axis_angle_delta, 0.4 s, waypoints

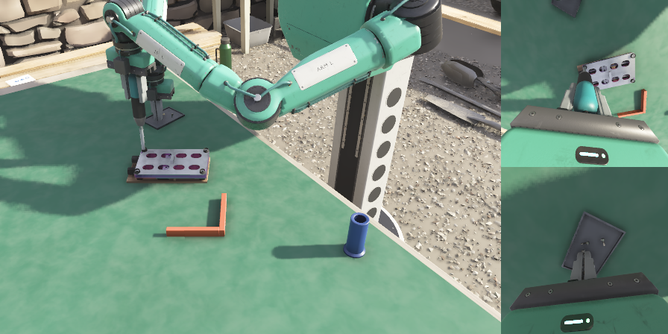R 474 -333 775, 0 0 -100, -75 66 0, 2. L 599 -155 962, 1 -1 -100, -50 87 -1, 33. Base. Camera 975 887 1527, -46 -66 -59, -82 57 0

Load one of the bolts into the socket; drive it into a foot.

right position: 0.0 0.0 0.0; gripper: 0.0
left position: 0.0 -0.1 -0.2; rotation: 0.45 0.89 0.04 1.3; gripper: 2.4
